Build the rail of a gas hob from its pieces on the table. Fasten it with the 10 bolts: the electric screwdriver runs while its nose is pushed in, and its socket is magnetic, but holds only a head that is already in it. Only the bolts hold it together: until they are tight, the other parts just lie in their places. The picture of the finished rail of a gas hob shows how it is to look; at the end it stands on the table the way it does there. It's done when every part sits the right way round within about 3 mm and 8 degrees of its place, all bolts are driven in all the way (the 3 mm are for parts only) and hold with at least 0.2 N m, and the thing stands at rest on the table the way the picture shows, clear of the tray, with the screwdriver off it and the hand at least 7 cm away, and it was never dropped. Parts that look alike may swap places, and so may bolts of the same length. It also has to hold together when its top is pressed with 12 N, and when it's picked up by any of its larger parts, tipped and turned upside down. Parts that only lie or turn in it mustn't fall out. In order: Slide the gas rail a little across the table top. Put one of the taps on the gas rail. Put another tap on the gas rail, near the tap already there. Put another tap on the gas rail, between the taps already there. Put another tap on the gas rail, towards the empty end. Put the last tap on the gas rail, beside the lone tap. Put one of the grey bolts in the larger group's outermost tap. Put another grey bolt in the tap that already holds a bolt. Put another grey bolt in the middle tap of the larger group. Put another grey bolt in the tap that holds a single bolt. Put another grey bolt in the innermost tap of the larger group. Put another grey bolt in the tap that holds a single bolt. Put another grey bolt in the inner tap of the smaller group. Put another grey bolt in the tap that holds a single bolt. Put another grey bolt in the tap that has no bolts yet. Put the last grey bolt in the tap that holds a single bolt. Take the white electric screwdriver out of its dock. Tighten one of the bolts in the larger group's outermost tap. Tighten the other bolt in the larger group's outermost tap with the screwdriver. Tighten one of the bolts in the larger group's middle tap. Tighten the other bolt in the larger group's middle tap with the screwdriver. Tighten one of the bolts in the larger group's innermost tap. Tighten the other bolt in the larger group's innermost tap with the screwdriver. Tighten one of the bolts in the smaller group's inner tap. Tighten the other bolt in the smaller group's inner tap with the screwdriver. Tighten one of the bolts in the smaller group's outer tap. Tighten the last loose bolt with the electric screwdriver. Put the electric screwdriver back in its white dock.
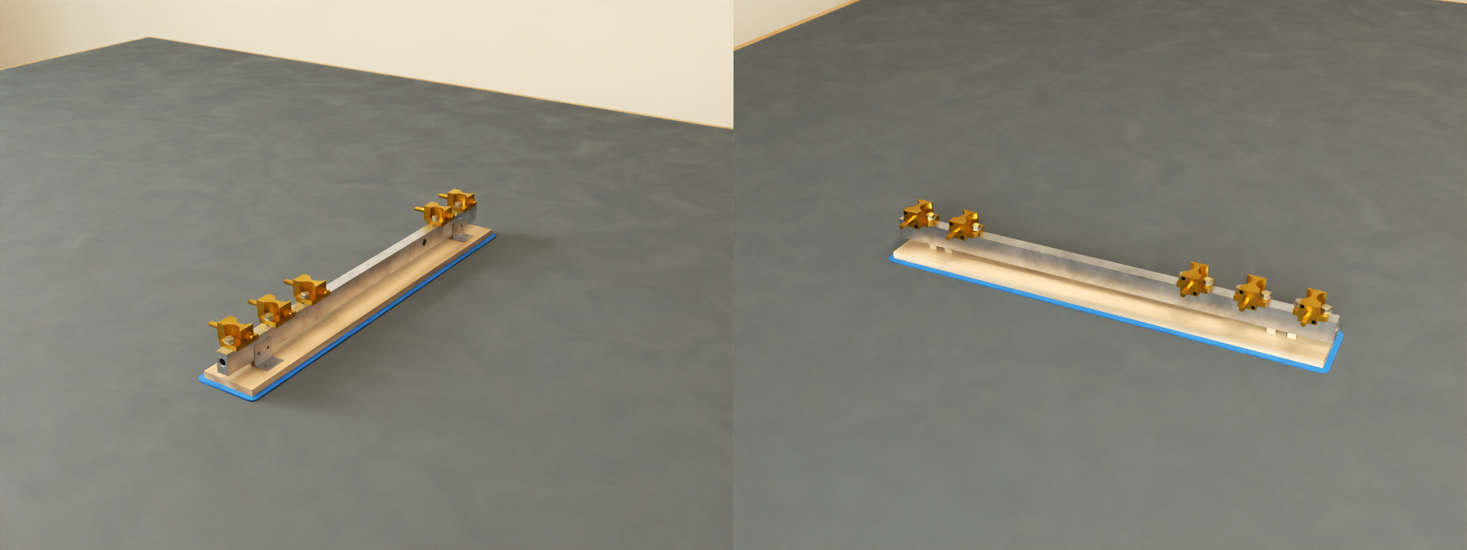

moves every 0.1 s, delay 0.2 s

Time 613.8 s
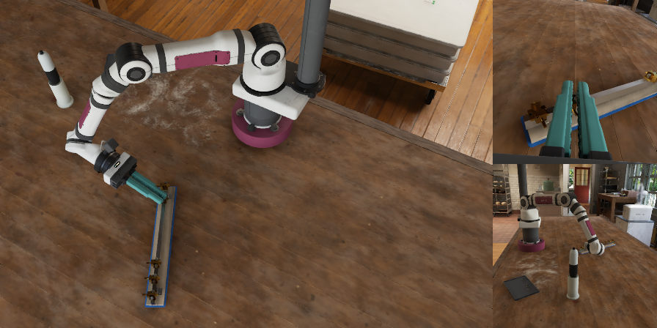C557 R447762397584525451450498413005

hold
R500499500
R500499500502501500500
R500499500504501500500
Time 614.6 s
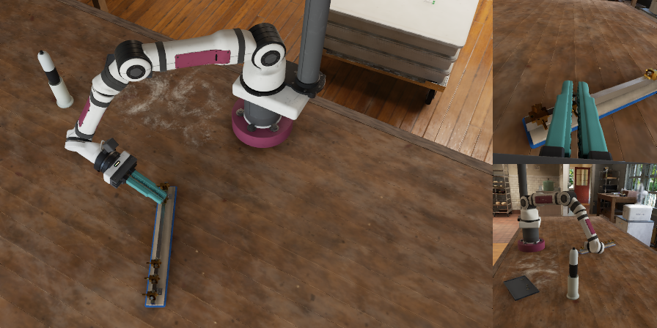C557 R447762396583527451449501414005

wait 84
R500501500
hold
R501501500
hold
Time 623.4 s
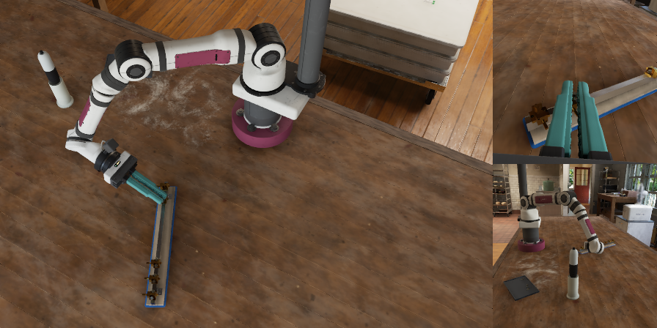C557 R447762396583527451449502414005

hold
hold
hold
hold
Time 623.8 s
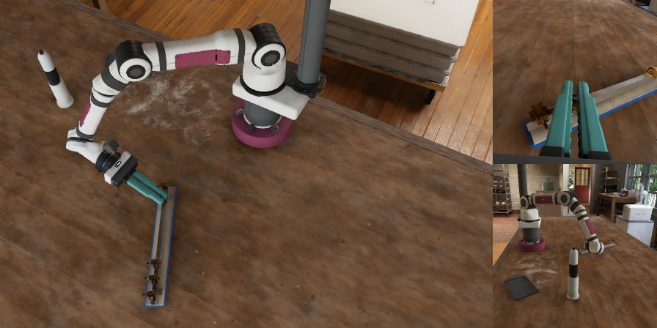C557 R447763396583527451449502414005

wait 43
R499500499
hold
hold
hold
hold
hold
hold
hold
hold
hold
hold
hold
hold
hold
hold
hold
hold
hold
hold
hold
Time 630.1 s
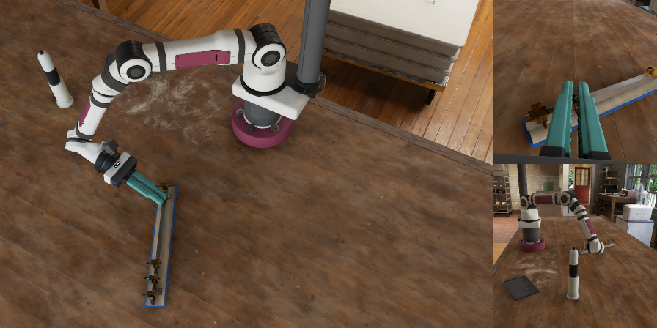C557 R447763396583527451449502414005

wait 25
R500501500
hold
hold
R500500500
hold
hold
hold
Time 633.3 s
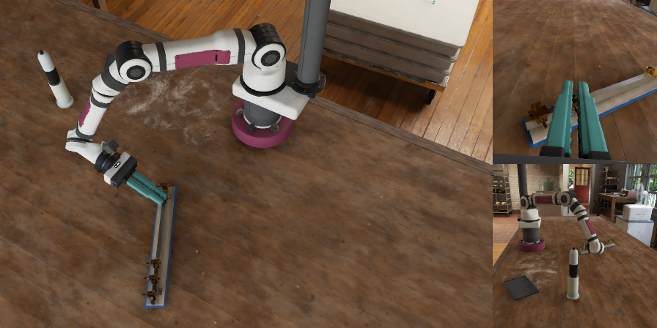C557 R447763396583527451449502414005

hold
hold
hold
hold
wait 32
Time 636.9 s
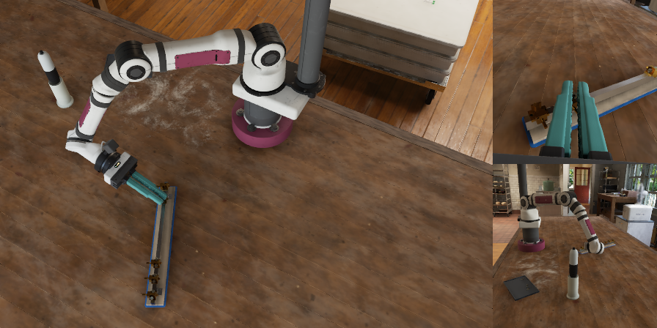C557 R447763396583527451449502414005

hold
hold
hold
hold
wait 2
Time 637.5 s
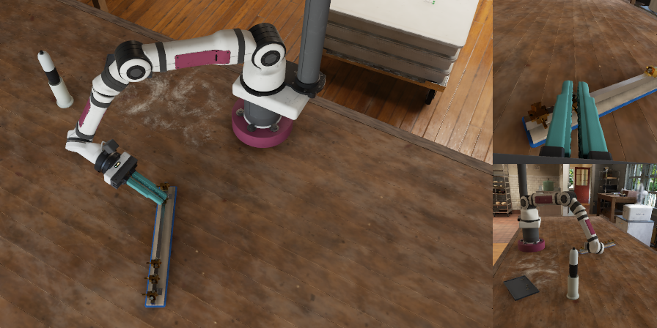C557 R447763396583527451449502414005

hold
hold
R500500500500500500515
R500500500500500500504
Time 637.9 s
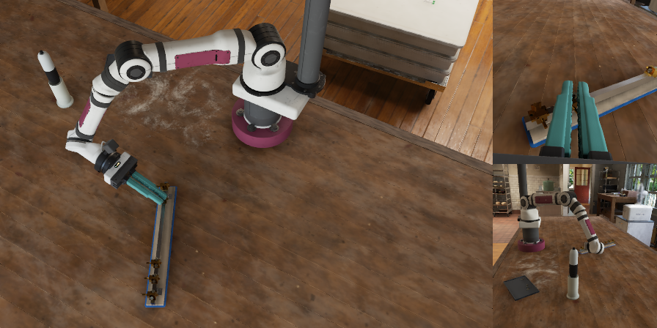C557 R447763396583527451449502414005

hold
hold
hold
hold
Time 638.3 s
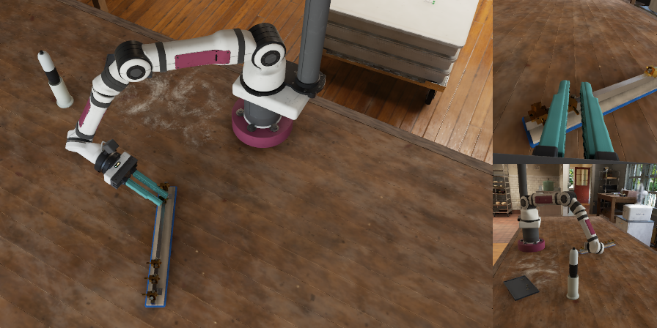C557 R447763396583527451449502414009

hold
hold
hold
hold
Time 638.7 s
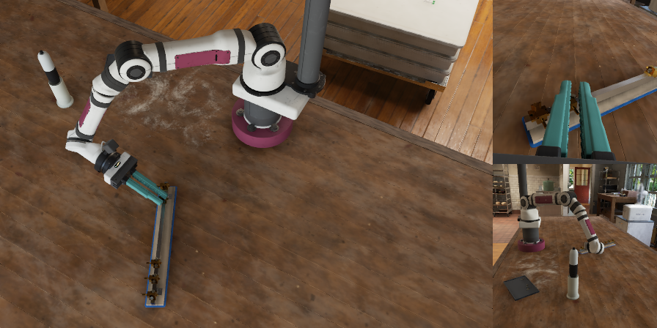C557 R447763396583527451449502414009

hold
hold
hold
hold
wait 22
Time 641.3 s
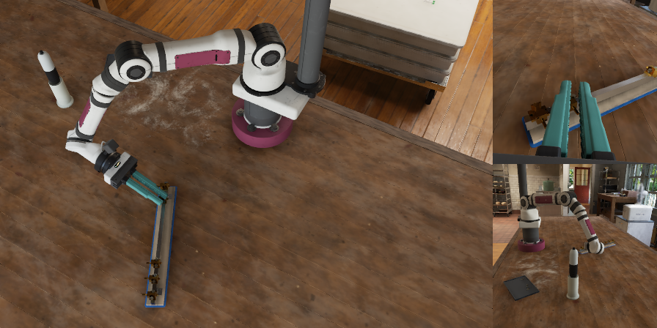C557 R447763396583527451449502414009

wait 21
R500498500
R500496501
R498492506501500502500
R495489512501500504500
R492490521502501506500
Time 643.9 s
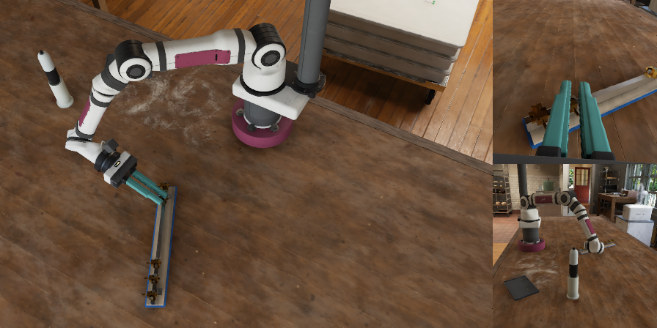C557 R447762397583527451448502414009

R489493531503501509500
R486497539503501511500
R484500544504501512500
R482503546505502513500
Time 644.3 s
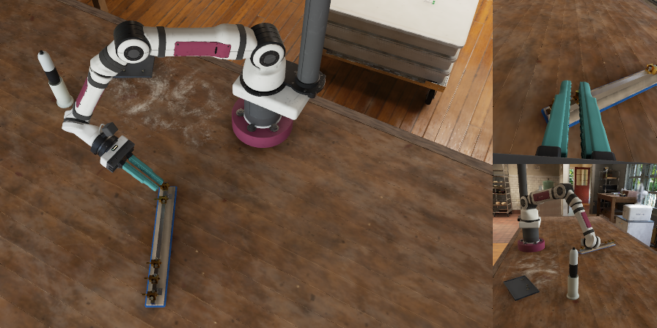C557 R443758408578538450447498415009

R481504545506502514500
R481504545506501513500
R482504545507501513500
R485504546507501513500
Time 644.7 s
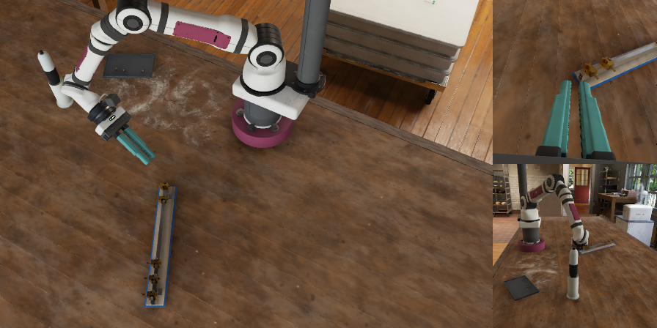C557 R435759427566556451444493417009

R486504547507502513500
R486504548508502513500
R485504548509502512500
R484503549509502512500
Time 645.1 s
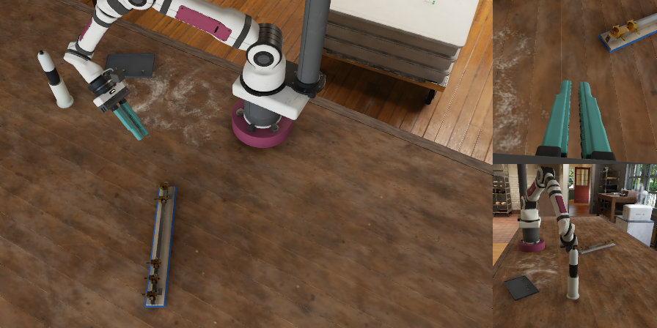C557 R428760448552572455443490418009

R482502549509501512500
R483502549510502512500
R484502548510502512500
R484504548510502511500
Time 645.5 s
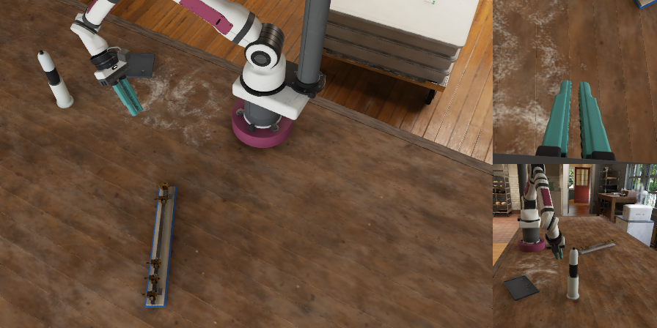C557 R421762469537585463442489419009

R483505548511502511500
R483505548511502511500
R484504548511502510500
R483504546511503510500
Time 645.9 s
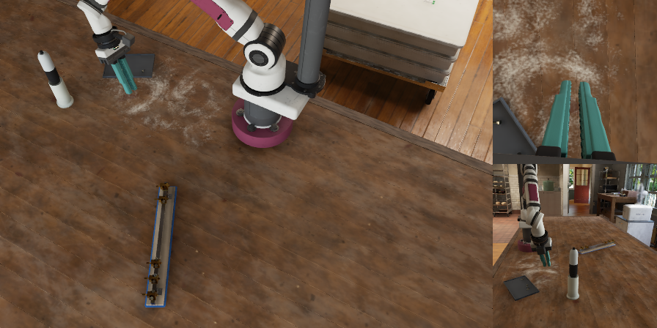C557 R414763489521594475441491420009

R483504542510502509500
R486507534509501507500
R491510525507501505500
R494509514504501503500
